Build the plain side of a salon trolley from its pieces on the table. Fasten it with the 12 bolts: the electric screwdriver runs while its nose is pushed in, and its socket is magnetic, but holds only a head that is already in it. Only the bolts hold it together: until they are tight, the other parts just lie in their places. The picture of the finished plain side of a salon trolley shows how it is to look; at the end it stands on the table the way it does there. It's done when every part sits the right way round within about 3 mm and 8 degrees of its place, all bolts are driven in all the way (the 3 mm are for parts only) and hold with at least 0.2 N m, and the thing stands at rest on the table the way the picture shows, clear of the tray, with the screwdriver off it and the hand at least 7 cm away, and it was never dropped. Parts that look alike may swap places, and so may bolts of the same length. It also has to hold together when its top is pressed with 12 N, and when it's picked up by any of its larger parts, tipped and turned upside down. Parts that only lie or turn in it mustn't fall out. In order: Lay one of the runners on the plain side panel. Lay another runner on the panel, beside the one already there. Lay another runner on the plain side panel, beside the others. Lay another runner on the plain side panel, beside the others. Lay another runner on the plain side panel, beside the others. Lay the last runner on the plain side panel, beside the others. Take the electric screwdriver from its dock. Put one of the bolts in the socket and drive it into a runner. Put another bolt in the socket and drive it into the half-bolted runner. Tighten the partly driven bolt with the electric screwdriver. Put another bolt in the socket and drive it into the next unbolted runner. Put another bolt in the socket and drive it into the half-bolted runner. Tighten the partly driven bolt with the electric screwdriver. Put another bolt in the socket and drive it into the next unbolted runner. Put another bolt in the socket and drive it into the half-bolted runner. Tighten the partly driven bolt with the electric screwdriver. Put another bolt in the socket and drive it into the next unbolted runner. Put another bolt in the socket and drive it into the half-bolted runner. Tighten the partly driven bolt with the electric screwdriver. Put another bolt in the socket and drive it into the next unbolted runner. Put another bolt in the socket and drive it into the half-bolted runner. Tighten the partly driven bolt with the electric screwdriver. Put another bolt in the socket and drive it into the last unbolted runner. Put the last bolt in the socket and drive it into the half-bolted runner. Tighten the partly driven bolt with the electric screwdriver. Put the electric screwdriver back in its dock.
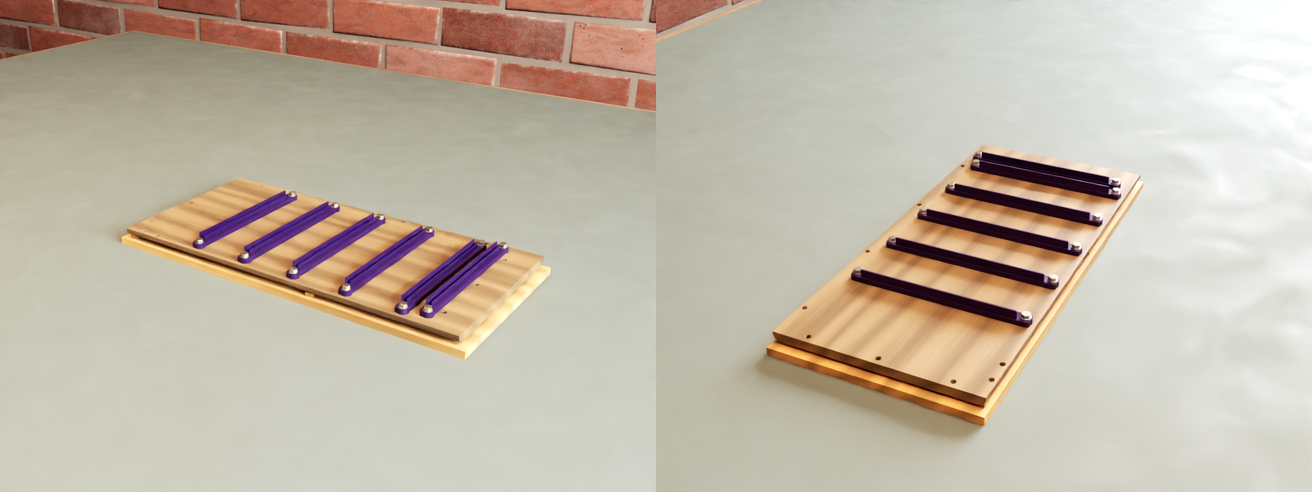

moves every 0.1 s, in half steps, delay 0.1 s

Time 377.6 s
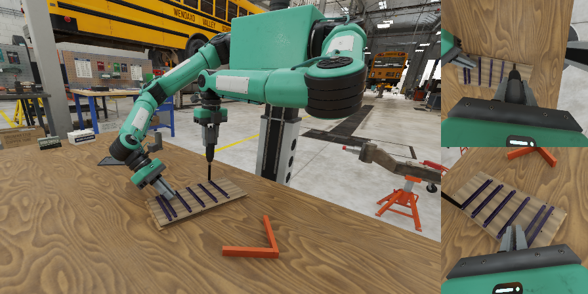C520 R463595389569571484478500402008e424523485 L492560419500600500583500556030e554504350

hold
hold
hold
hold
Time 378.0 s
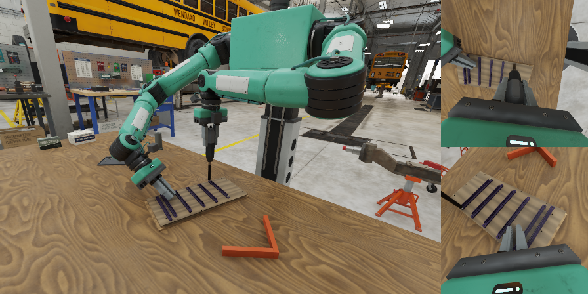C520 R463595389569571484478500402008e424523485 L492560419500600500583500556030e554504350

hold
hold
L504500500
L505500502
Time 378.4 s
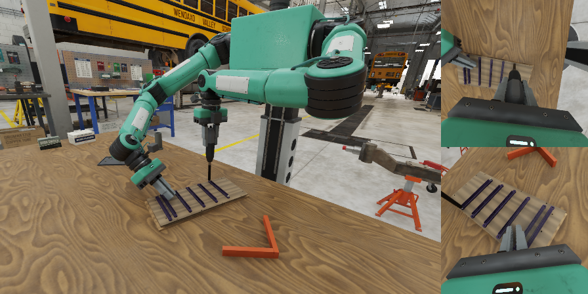C520 R463595389569571484478500402008e424523485 L492560419500600500583500556030e554504350

hold
L504500503
hold
hold
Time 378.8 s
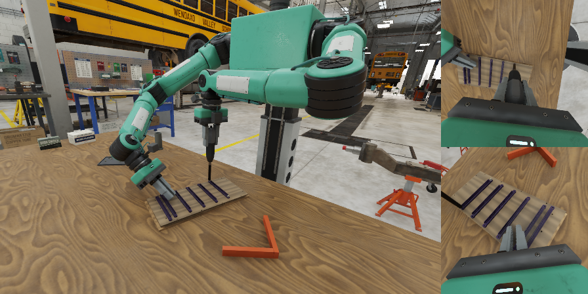C520 R463595389569571484478500402008e424523485 L492560419499600499583501556030e554505350

L503502501
L502502499
L501500497
hold
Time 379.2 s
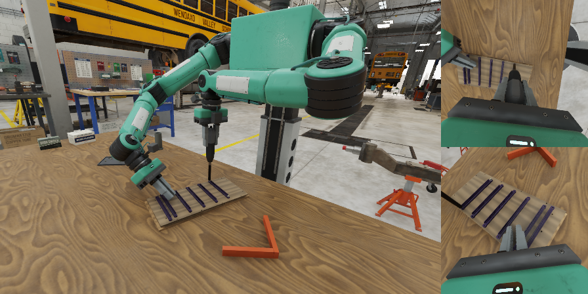C520 R463595389569571484478500402008e424523485 L492560419500600500583500556030e554504350

hold
hold
hold
hold
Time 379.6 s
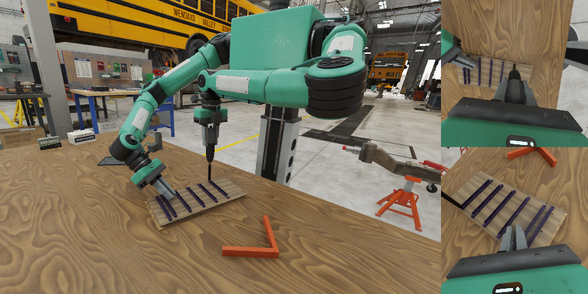C520 R463595389569571484478500402008e424523485 L492560419500600500583500556030e554504350

hold
hold
hold
hold
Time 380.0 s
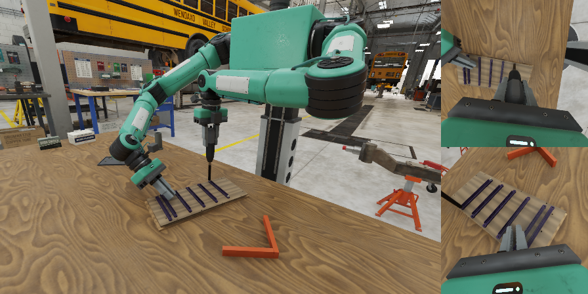C520 R463595389569571484478500402008e424523485 L492560419500600500583500556030e554504350

hold
hold
hold
hold
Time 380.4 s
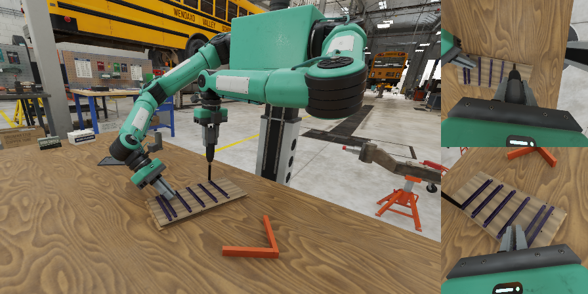C520 R463595389569571484478500402008e424523485 L492560419500600500583500556030e554504350

hold
hold
hold
hold
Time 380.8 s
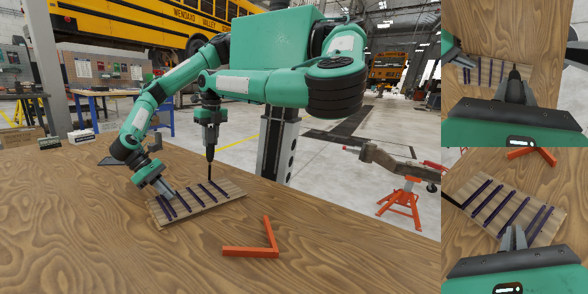C520 R463595389569571484478500402008e424523485 L492560419500600500583500556030e554504350

hold
hold
hold
hold
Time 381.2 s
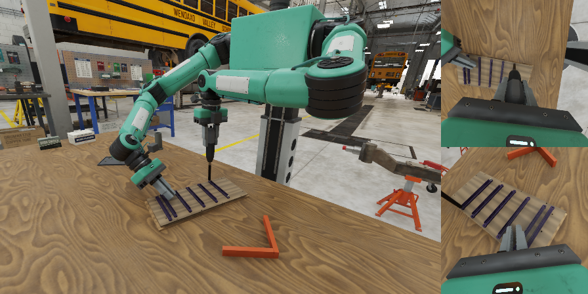C520 R463595389569571484478500402008e424523485 L492560419500600500583500556030e554504350

hold
hold
hold
hold
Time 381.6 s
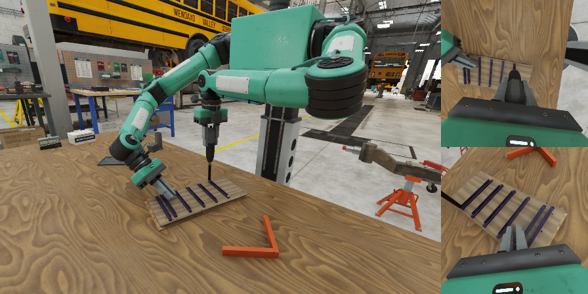C520 R463595389569571484478500402008e424523485 L492560419500600500583500556030e554504350

hold
hold
hold
hold
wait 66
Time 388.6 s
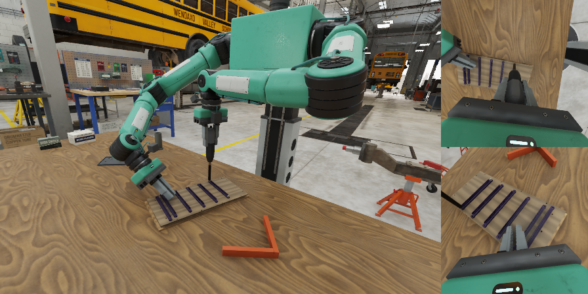C520 R463595389569571484478500402008e424523485 L492560419500600500583500556030e554504350

hold
hold
hold
hold
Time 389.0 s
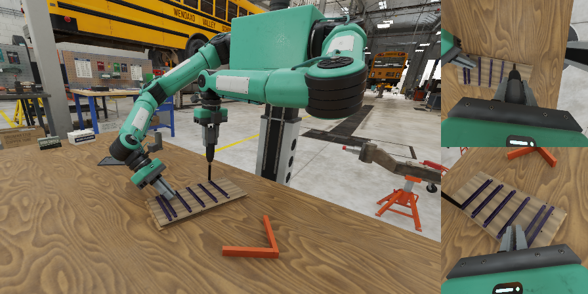C520 R463595389569571484478500402008e424523485 L492560419500600500583500556030e554504350

R500502500 L501502502
R500504500 L501504502
R501506502 L500508500
L502510499
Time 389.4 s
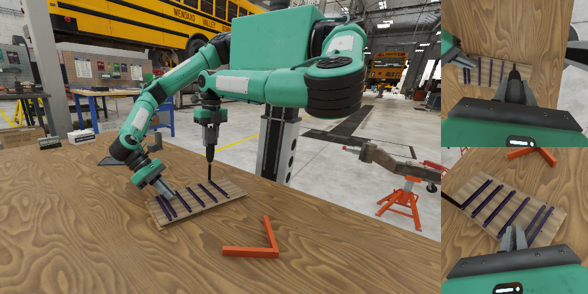C520 R463595389569570484478500402008e424523485 L492560419500600500583500556030e554505350

L502508499
hold
L500506500
hold
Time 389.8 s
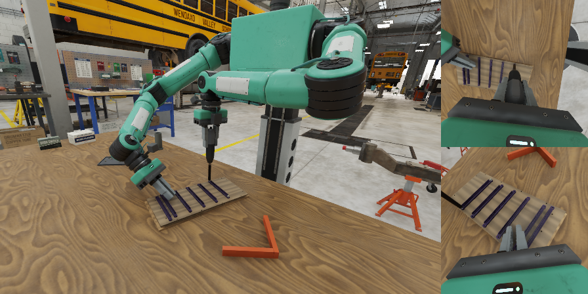C520 R463595389569570484478500402008e424523485 L492561419500600500583500556030e554505350

L503506501
L503506501
hold
hold
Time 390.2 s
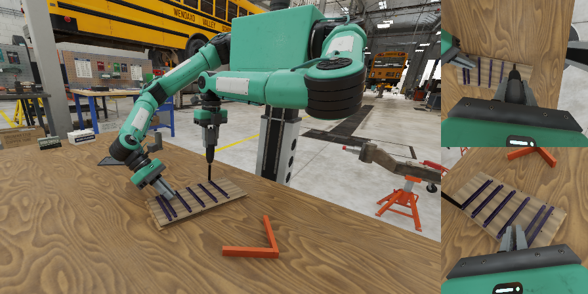C520 R463595389569570484478500402008e424523485 L492561419500600500583500556030e554505350

hold
L502506499
hold
hold
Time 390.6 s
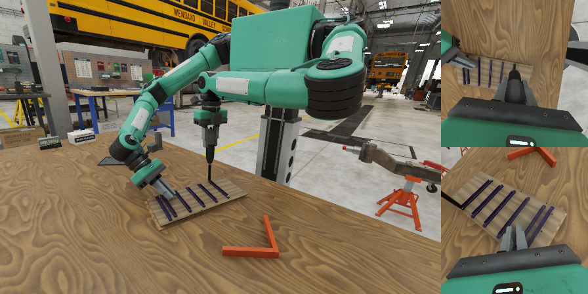C520 R463595389569570484478500402008e424523485 L492561419500600500583500556030e554505350

hold
hold
hold
L500506500
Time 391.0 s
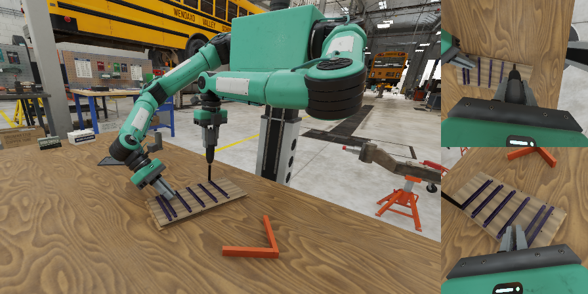C520 R463595389569570484478500402008e424523485 L492561419500600500583500556030e554505350

hold
L502506499
hold
hold
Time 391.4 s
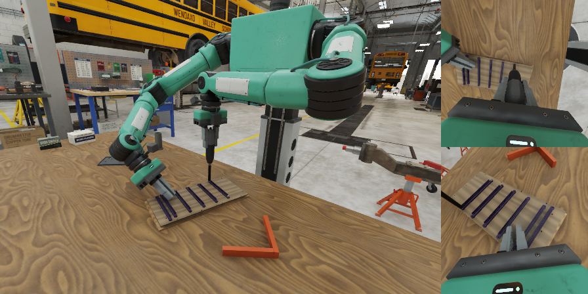C520 R463595389569570484478500402008e424523485 L492561419500600500583500556030e554505350

hold
L503506501
hold
hold
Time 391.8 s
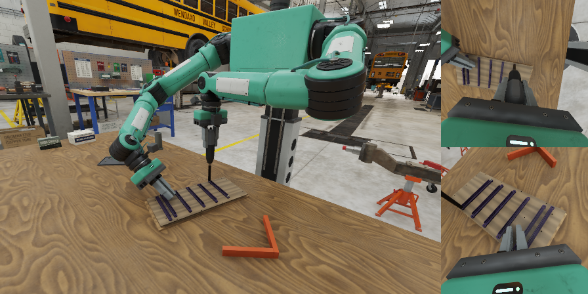C520 R463595389569570484478500402008e424523485 L492561419500600500583500556030e554505350

L500506500
hold
hold
L503506501
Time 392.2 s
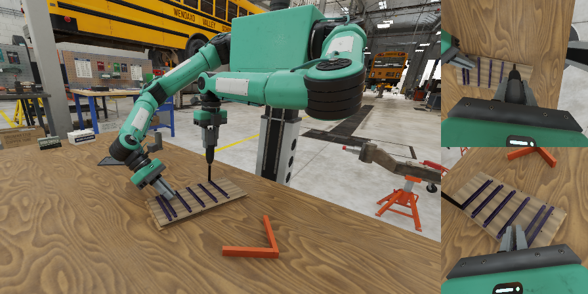C520 R463595389569570484478500402008e424523485 L492561419500600500583500556030e554505350

hold
hold
hold
hold
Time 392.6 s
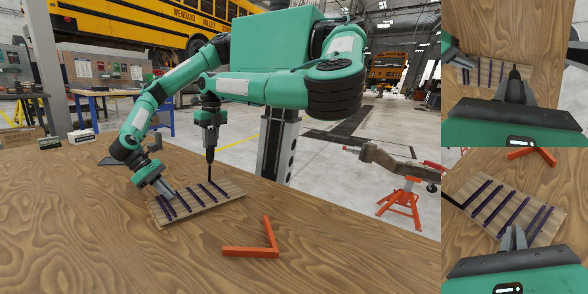C520 R463595389569570484478500402008e424523485 L492561419500600500583500556030e554505350

hold
hold
L500506500
hold
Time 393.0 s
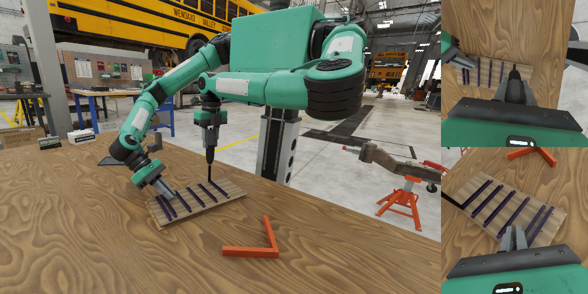C520 R463595389569570484478500402008e424523485 L492561419500600500583500556030e554505350

hold
L503506501
hold
hold
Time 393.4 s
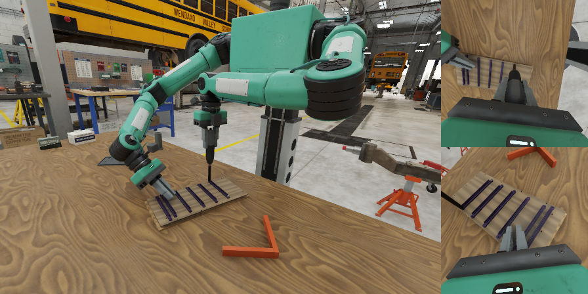C520 R463595389569570484478500402008e424523485 L492562419500600500583500556030e554505350

hold
hold
hold
hold
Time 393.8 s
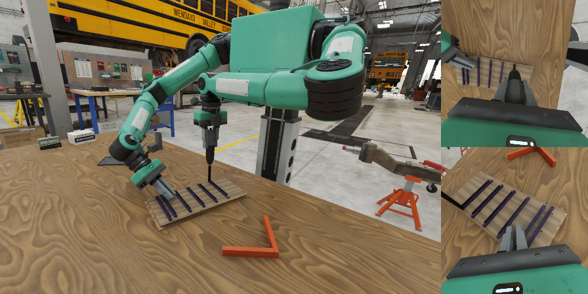C520 R463595389569570484478500402008e424523485 L492562419500600500583500556030e554506350

hold
hold
hold
hold
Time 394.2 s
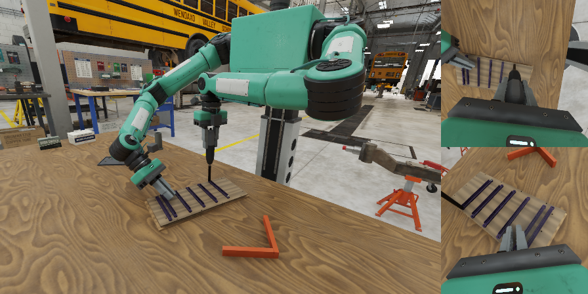C520 R463595389569570484478500402008e424523485 L492562419500600500583500556030e554505350

hold
L503496501
L503482501
L503468496
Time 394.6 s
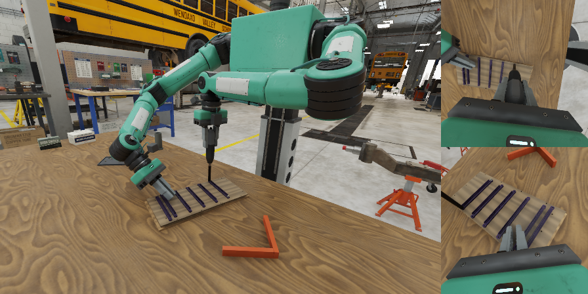C520 R463595389570570484478500402008e424523485 L492561419500600500583500556030e554505350

L508450489
L520456473
L534480450
L544496435500502500500
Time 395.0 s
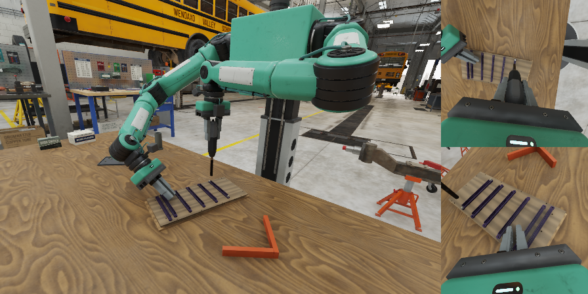C520 R463595389570570484478500402008e424523485 L495553415500600500583500556030e556501347

L550498429
L549498432
L545498436
L536500450
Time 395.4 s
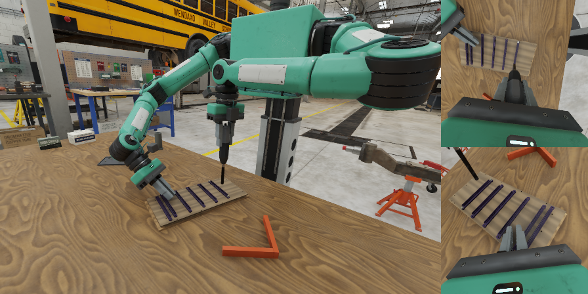C520 R463595389569570484478500402008e424523485 L506553398500600500583500555030e577497338

L524500466
L513500481
hold
hold
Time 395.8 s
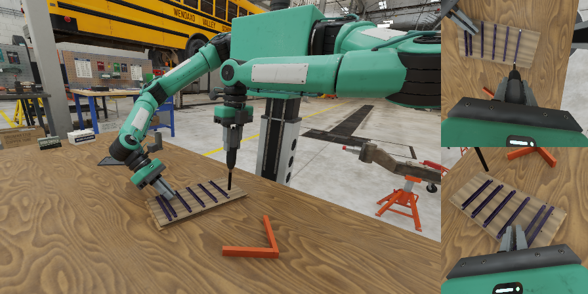C520 R463595389569570484478500402008e424523485 L510554393500600500583500555030e583496337

hold
hold
hold
hold
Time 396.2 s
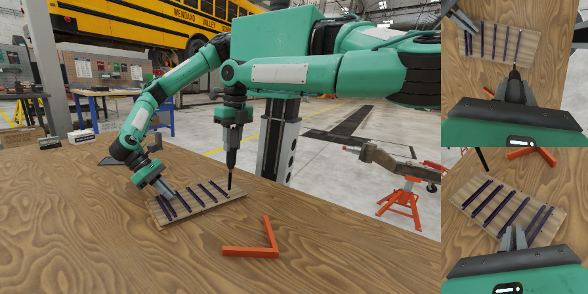C520 R463595389569570484478500402008e424523485 L510554393500600500583500555030e583496337

hold
hold
hold
hold
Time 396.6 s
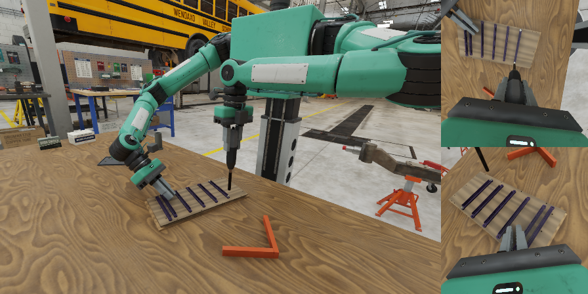C520 R463595389569570484478500402008e424523485 L510554393500600500583500555030e583496337

hold
hold
hold
hold
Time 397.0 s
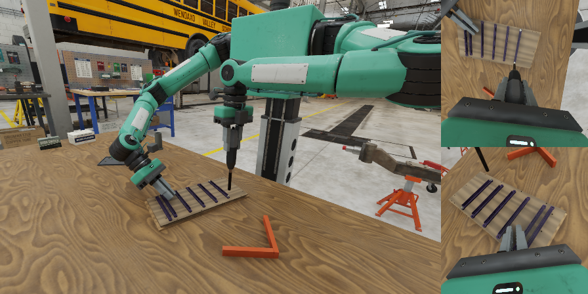C520 R463595389569570484478500402008e424523485 L510554393500600500583500555030e583496337

hold
hold
hold
hold
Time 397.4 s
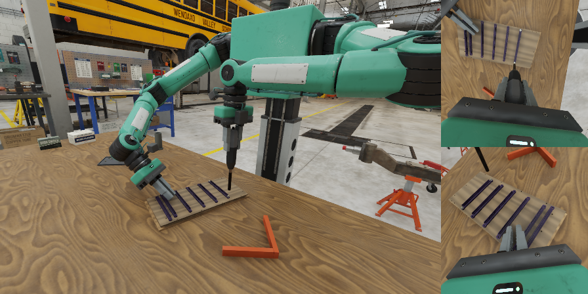C520 R463595389569570484478500402008e424523485 L510554393500600500583500555030e583496337

hold
L499506503
L500518504
L500524504
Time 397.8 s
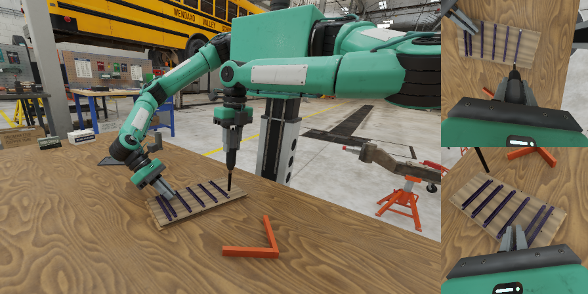C520 R463595389569570484478500402008e424523485 L509555393500600500583500555030e583497337

L500520504
L501514502
L502508499
hold
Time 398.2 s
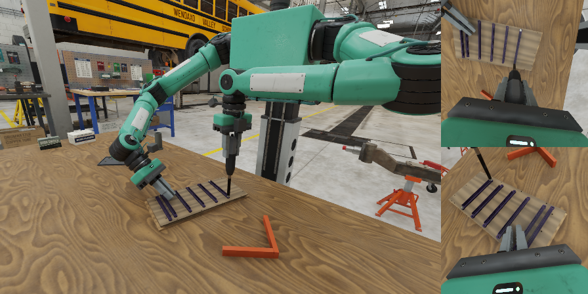C520 R463595389569570484478500402008e424523485 L509560393500600500583500555030e583499338

hold
hold
hold
hold
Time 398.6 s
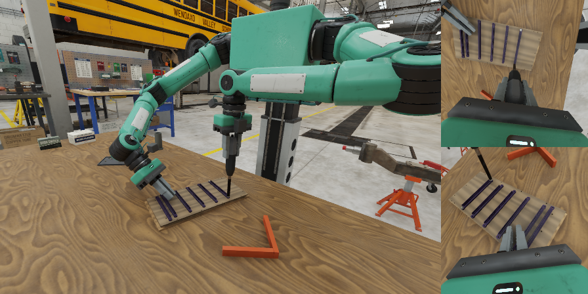C520 R463595389569570484478500402008e424523485 L509560393500600500583500555030e583499338

hold
hold
hold
hold
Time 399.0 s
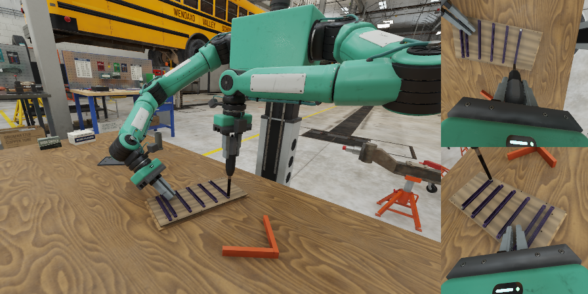C520 R463595389569570484478500402008e424523485 L509560393500600500583500555030e584499338

hold
hold
hold
hold
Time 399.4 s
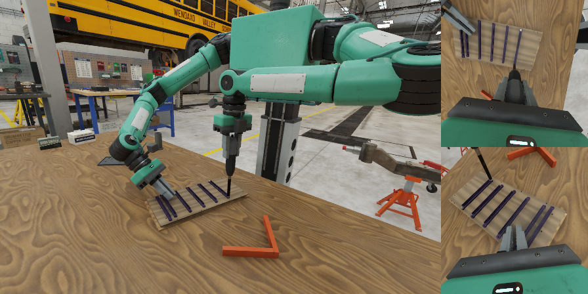C520 R463595389569570484478500402008e424523485 L509560393500600500583500555030e584499338

hold
L501502502
L501506502
L501510502
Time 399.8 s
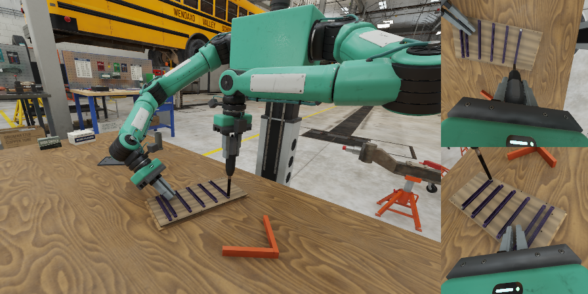C520 R463595389569570484478500402008e424523485 L509560393500600500583500555030e583499338

L502512499
L502512499
L502510499
L501510502
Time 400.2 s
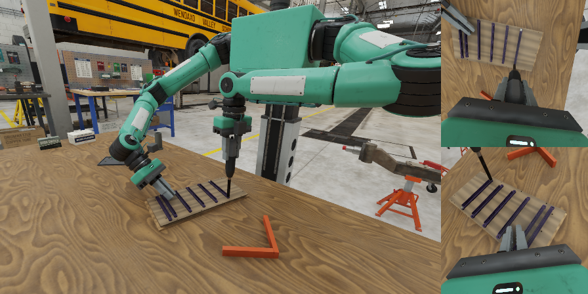C520 R463595389569570484478500402008e424523485 L509561393500600500583500555030e584500338

hold
hold
hold
hold
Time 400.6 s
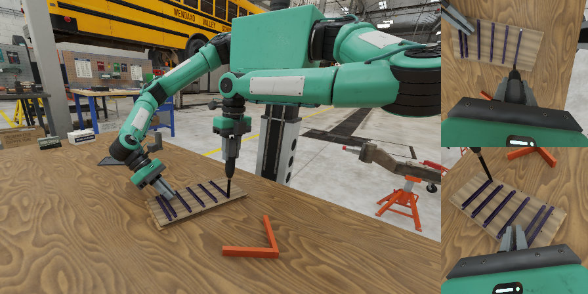C520 R463595389569570484478500402008e424523485 L509561393500600500583500555030e583500338

hold
L503508501
hold
hold
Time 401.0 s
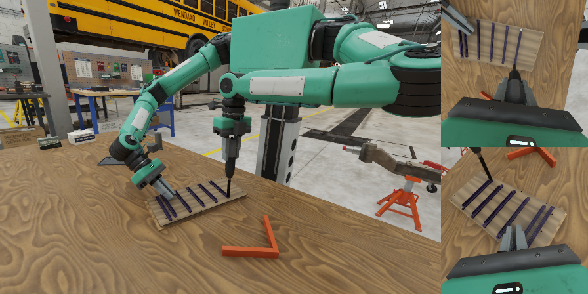C520 R463595389569570484478500402008e424523485 L509561393500600500583500555030e583500338

hold
L503508501
hold
hold
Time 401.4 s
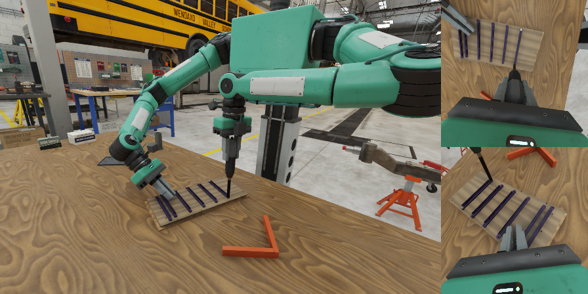C520 R463595389569570484478500402008e424523485 L509562393500600500583501555030e584500338

hold
hold
hold
L501508502
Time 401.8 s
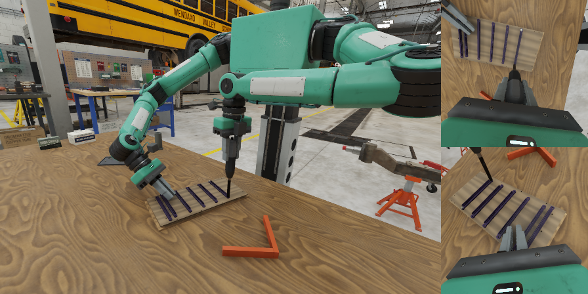C520 R463595389569570484478500402008e424523485 L509562393500600500583501556030e584500338

hold
hold
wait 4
L503506501
L503494501
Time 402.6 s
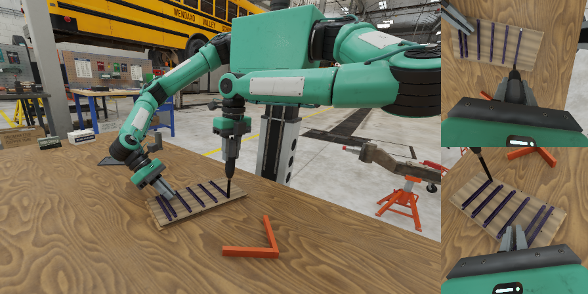C520 R463595389569570484478500402008e424523485 L509562393500600499583500555030e583500338

L503478501
L503462501
L501446502
L501454502
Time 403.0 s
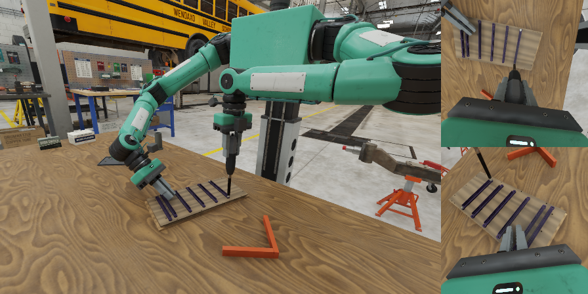C520 R463595389570570485478500402008e424523485 L509557393500600500583500555030e583498337

R501502502 L503468501
R501486502
R498464505 L501494502
R482448518501502506500
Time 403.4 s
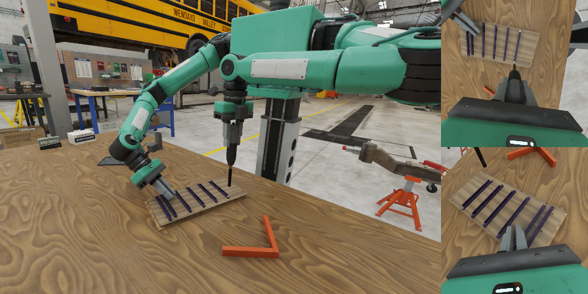C520 R463595389569570485478500402008e423522485 L509550393500600500583500555030e583495336

R462448536503502510500
R444466555504502513500
R434488565505502515500
R430498567506502517500
